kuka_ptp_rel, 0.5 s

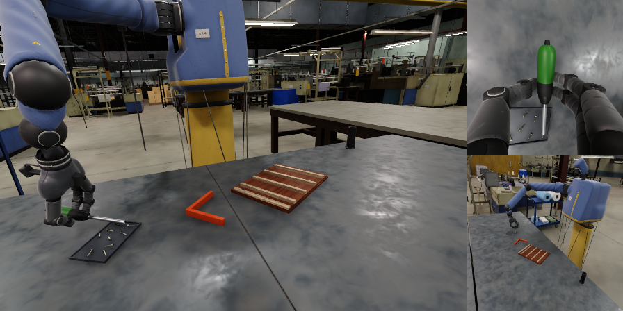R joints 88 45 -127 74 -73 12 -41, 703 -566 55, -34 -13 -93, -89 37 27, 21, tips 0 -22 176, 15 21 178, -15 22 177. Torso joints 839. Base. Camera 1343 -292 374, -91 27 -31, 30 95 -6

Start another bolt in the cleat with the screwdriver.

PTP_REL {A1 -0.57, A2 -0.71, A3 -0.76, A4 -0.63, A5 1.16, A6 0.36, A7 0.31}
GRIP(6.7)
SET_torso({t1 1.9})
